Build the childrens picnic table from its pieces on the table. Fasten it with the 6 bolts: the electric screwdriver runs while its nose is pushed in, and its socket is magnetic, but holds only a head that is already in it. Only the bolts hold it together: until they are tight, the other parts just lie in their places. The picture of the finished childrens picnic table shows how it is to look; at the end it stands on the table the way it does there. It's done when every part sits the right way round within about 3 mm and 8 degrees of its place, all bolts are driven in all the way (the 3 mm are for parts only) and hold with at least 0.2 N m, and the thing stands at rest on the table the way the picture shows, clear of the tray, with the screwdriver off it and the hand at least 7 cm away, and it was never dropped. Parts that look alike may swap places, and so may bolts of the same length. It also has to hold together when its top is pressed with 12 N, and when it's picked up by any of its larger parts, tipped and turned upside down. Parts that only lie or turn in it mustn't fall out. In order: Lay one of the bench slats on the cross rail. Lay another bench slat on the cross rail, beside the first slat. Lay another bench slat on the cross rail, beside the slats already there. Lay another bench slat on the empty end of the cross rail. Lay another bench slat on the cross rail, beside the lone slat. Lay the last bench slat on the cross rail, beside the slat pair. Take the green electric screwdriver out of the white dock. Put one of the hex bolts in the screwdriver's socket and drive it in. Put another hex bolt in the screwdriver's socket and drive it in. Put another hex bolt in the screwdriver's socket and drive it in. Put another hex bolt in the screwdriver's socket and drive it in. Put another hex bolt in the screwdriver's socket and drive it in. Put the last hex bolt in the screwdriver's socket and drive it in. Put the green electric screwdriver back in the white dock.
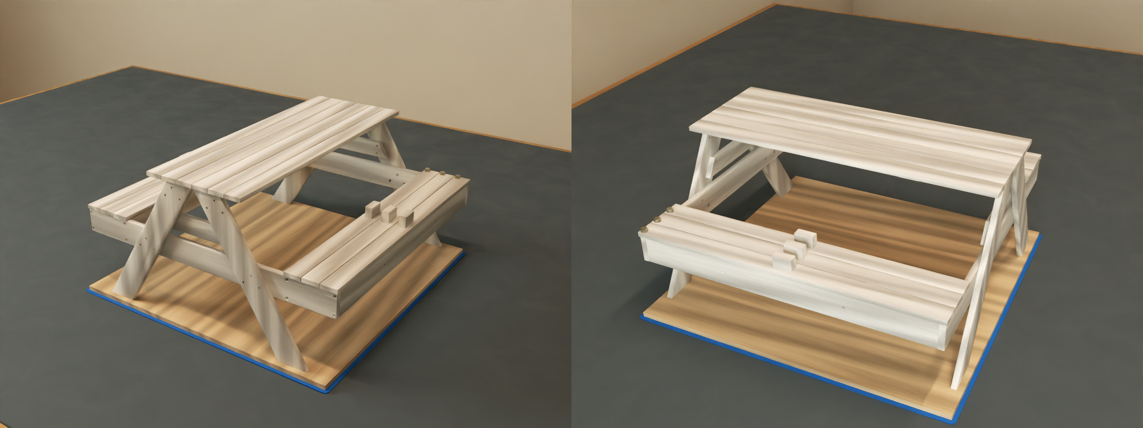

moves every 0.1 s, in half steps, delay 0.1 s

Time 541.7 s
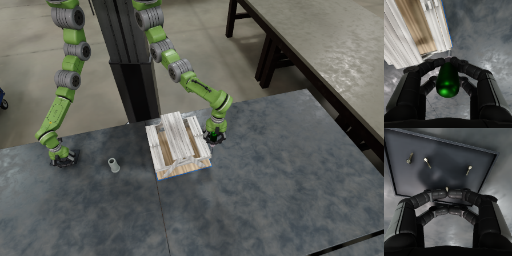C551 R325789411501600494596501527000t519492628i518507628m482507629r482494629e340695484 L528724410495600498600505501007t521510642i518487643m482491642r482513643e488672475

Rm500496498
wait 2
R499506504t500503500
hold
Rr500504498e502542514
hold
R501504506
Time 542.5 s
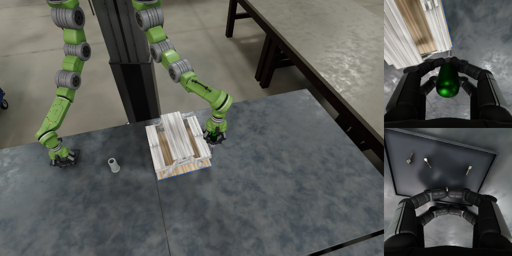C551 R325789411501600494596501527000t519492628i518507628m482506629r482494629e340698485 L528724410495600497600505501007t521510642i518487643m482491642r482513643e488673475

Ri500495498
R499502504
R499498504
R501492506
R501486506t500503499m500495498r500505498
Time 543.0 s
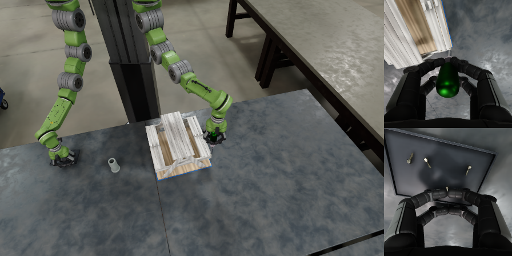C551 R325788411501600494596501527000t519492629i518506629m482506629r482494629e340700486 L528724410495600498600505501007t521510642i518487643m482491642r482513643e488673475

R499482502
R497484500
Rt500504498i500494497
R498496503
hold
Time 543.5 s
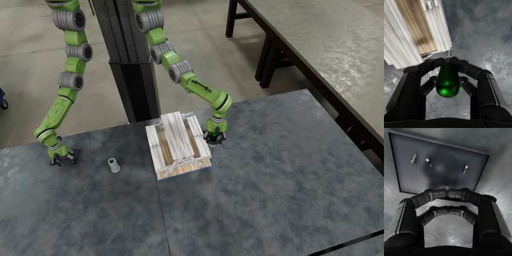C551 R325785411501600494596501527000t519493630i518506629m482506629r482494629e341700488 L528724410495600498600505501007t521510642i518487643m482491642r482513643e488674475

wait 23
Ri500495497
hold
hold
hold
hold
hold
hold
hold
hold
hold
hold
Rt500504497
hold
hold
R502488504t500508494i500489493m500489493r500511493 L498484503
R505470506500502500500t500513490i500481487m500481487r500519487 L498464503
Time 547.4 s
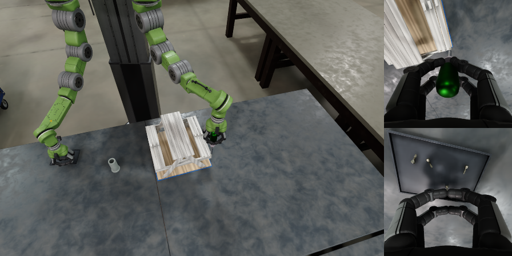C551 R325785411501600494596501527000t519493630i518506629m482506629r482494629e341700488 L528724410495600498600505501007t521510642i518487643m482491642r482513643e488674475

R514456511500510500500t500516488i500478483m500478483r500522483 L495440504495500504500
R526452515501526498500i500477483m500477483 L488422506490498513500
R539450522501542498500 L465424514486498519500
R548446529503554500500t499516487i500477482 L436438522485498524500
R556442532503560500500 L411464529484500528500
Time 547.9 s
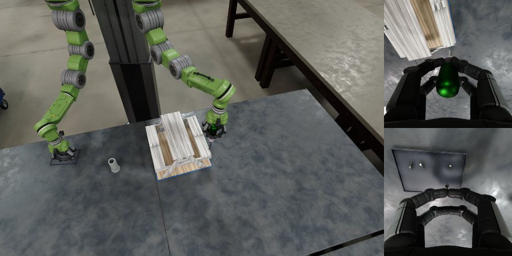C551 R330775414500600494599501511000t519493630i518506630m482505629r482495629e344700493 L525711410488599491599512501007t521510642i518487643m482491642r482513643e489667477

R557436530503562500500 L401480529482500531500
R557436528501564498500 L398494529482500534500
R558436526502564497500t501515488 L397498531484500535500
R560438527504564498500 L399500532486500539500
R561440526504562498500 L399502532486502542500
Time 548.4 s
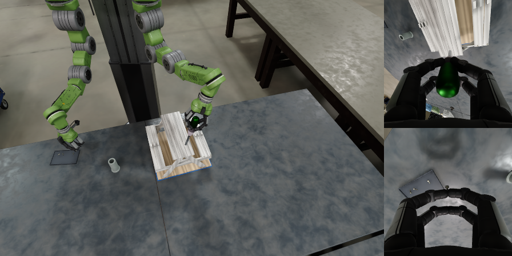C551 R345760422498600495591500458000t518494630i518506630m482505629r482495629e349700502 L501706417464590476593536498007t521510642i518487643m482491642r482513643e479671491

R560442527504562498500 L402504531488502543500e469532544
R556440529502564497500i500477481e514482511 L402502531488504546500e472542541
R556438532501564498500 L402500531491504548500e474546535
R556438535501564498500 L400498533496506549500
R559440534502562497500 L399500535498508549500e473540530
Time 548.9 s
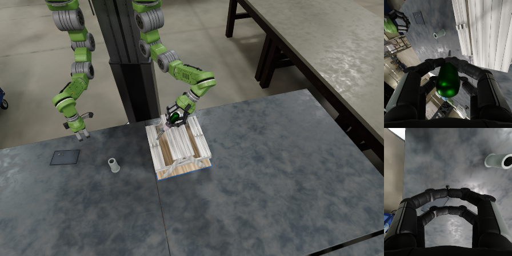C551 R360744429498600498555500416000t519494630i518506630m482505629r482495629e353697506 L476706424434568468574567491007t521511642i518487643m482491642r482513643e470680504

R559440532502562497500 L397500531500510550500
R555446526502556497500e513468502 L396504529503512550500
R544454521502548497500 L395500527506512549500e473518520
R528470516501534498500e506472502 L400508527508514546500
R513488510 L403524530512516544500
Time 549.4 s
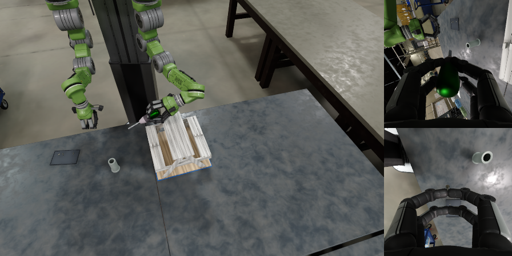C551 R374730436499600500507500400000t519494630i518506630m482505629r482495629e356691507 L450706431410536474540591487007t521511642i518487643m482491642r482513643e463686511

L419540525513516540500
L442574514514516538500
Ri500477480 L455584504515516534500
L453580500514516528500
L447556500510512520500
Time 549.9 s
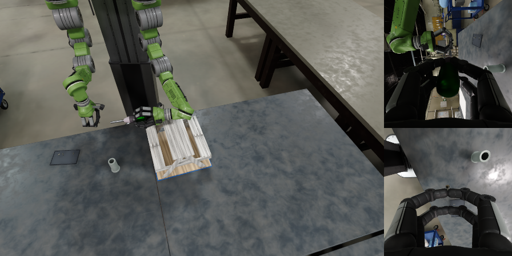C551 R376728437499600500500500400000t519494630i518506630m482505629r482495629e357689508 L432719435401506490506600495007t521511642i518487643m482492642r482513643e461693507

L445526504506506512500
L456506505
L478500506502500501500
L494498505
Rt499515489
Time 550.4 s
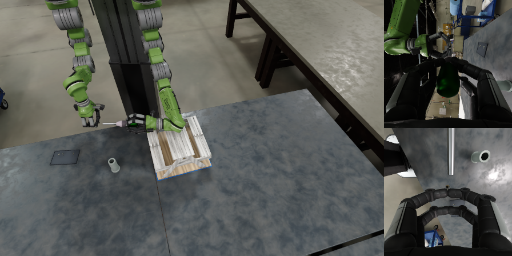C551 R376728437499600500501500400000t519494630i518506630m482505629r482495629e357689508 L421726435400495497495600500007t521511642i518487643m482492642r482513643e459697503

L500498500
hold
Ri500476480
Rt501515489
hold
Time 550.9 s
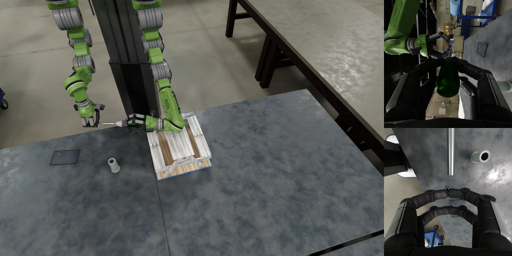C551 R376729437499600500501500400000t518494630i518506630m482505629r482495629e357689508 L421726435400495497495600501007t521511642i518487643m482492642r482513643e459697503

R499498504
hold
hold
hold
Ri500476479
hold
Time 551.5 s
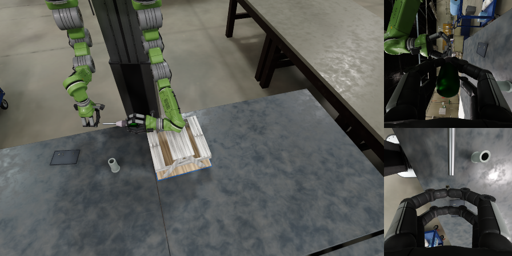C551 R376728437499600500501500400000t519494630i518506630m482505629r482495629e357689508 L421726435400495497495600500007t521511642i518487643m482492642r482513643e459697503

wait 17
Ri500476478
hold
hold
hold
hold
hold
Rt500514490
Ri500476479m500479484r500521484
Rt500513491i500477480m500479485r500521485
Rm500480485r500520485
Rm500480486r500520486
Ri500478481r500519486
Rt500512492m500481486
hold
hold
hold
L495498506
L489498512500498500500
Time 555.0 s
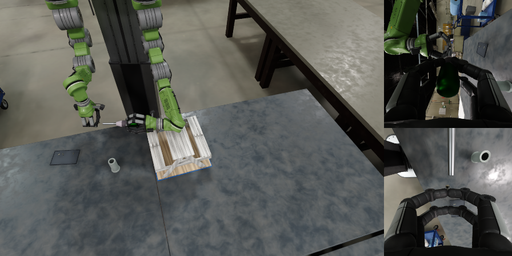C551 R376728437499600500501500400000t519493630i518506630m482505629r482495629e357689508 L421726435400495497495600500007t521511642i518487643m482492642r482513643e459697503

L481498516
L476498515
L478498509499498502500
L486498502
L493498500
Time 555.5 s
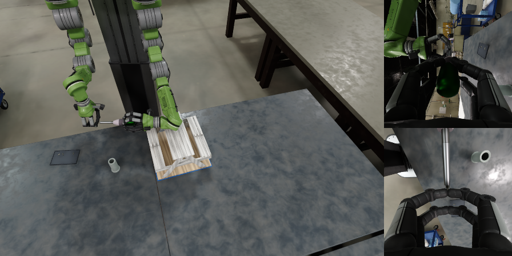C551 R376728437499600500501500400000t519493630i518506630m482505629r482495629e357689508 L416726437400495495495600500007t521511642i518487643m482492642r482513643e457698507

L494498501
L496498502509500502500
L495496504524500501500
L495496504534500501500
L493498502537500500500
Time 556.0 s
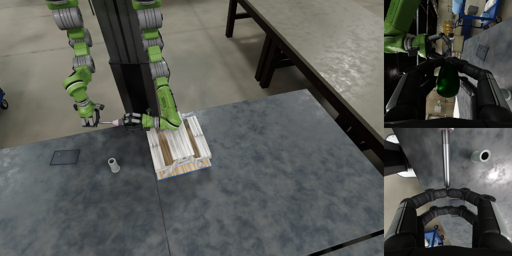C551 R376728437499600500500500400000t519493630i518506630m482505629r482495629e356689508 L416726437400495494495599511007t521511642i518487643m482492642r482513643e456698508

L494500501540500500500
L496500502540500500500
Rt499512493 L496500502540500500500
L496500505540500500500
Ri500478480 L496498505540500500500
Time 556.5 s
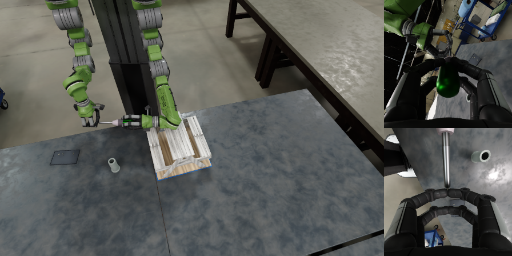C551 R376729437499600500500500400000t518494630i518506630m482505629r482495629e357689508 L416727437400498493495590544007t521511642i518487643m482492642r482513643e456696508

L499496504540500500500
L498496503540500500500
L499496502539500502500
L500496500539500502500
Rt501511493 L498498499539500502500
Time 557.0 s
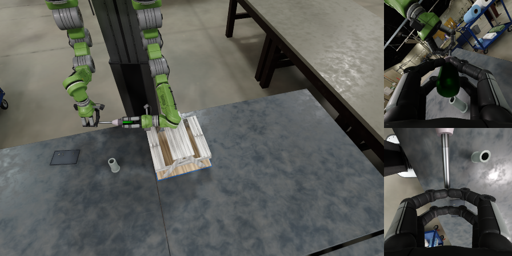C551 R376728437499600500500500400000t518494630i518506630m482505629r482495629e357689508 L415727437400499492494569572007t521511642i518487643m482492642r482513643e456694509

L498500499540500500500
L499500502540500500500
L499498502537500500500
L498500503537500500500e501498498
L498498503538500499500
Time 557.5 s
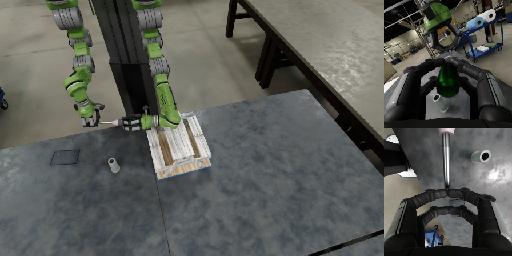C551 R376729437499600500501500400000t519494630i518506630m482505629r482495629e357689508 L416727437400502493494540591007t521511642i518487643m482492642r482513643e456692508

L498496503540500500500
L499496502540500500500e500502500
L499498502537500500500
L499498502537500500500
L499496502540500500500e501498496
